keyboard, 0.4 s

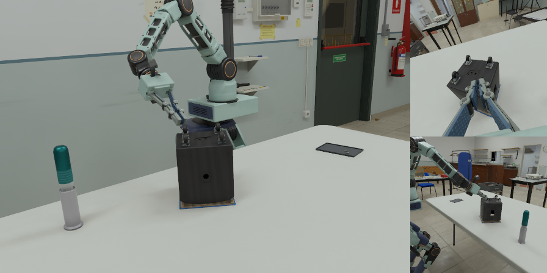R -88 236 1013, 49 54 -68, -81 0 -59, 6. Base. Camera 1216, -1 28 96, 100 5 0

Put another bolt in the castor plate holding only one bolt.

> f8 w2 k10 l7 x6
